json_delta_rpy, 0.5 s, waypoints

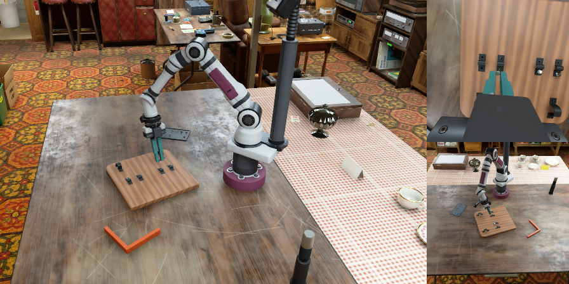R 151 -308 70, 10 24 -97, 88 -47 -2, 8. Camera 1142 506 932, -74 -42 -52, -51 86 3

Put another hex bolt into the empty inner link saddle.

{"arm": {"position": {"x": 6.2, "y": 0.4, "z": -17.4}, "rotation": {"roll": 0.2, "pitch": -2.4, "yaw": 0.9}, "grip": 0.00}}
